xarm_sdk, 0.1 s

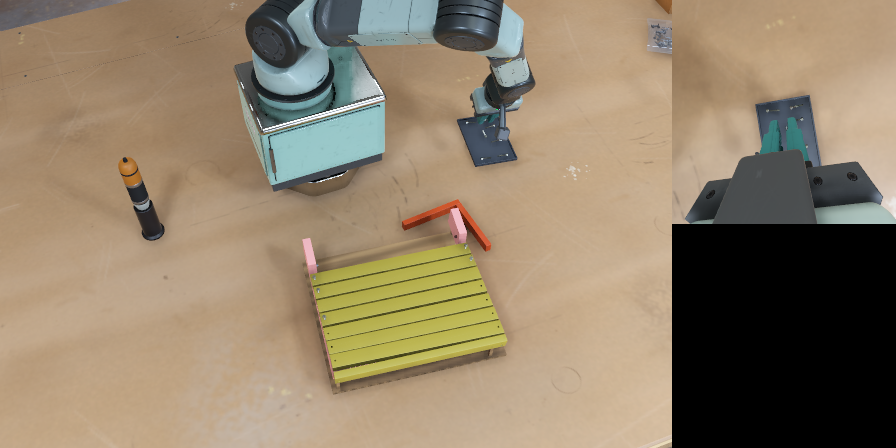R 53 384 53, -44 7 -89, 16 99 0, 12. Camera 1105 -281 1219, -60 17 -78, 33 94 -5
arm.set_servo_cartesian([52.5, 383.6, 53.2, 180.0, -26.5, 171.1])
arm.set_gripper_position(110)

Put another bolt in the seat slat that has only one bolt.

arm.set_servo_cartesian([59.0, 382.8, 49.3, 179.9, -35.0, 171.1])
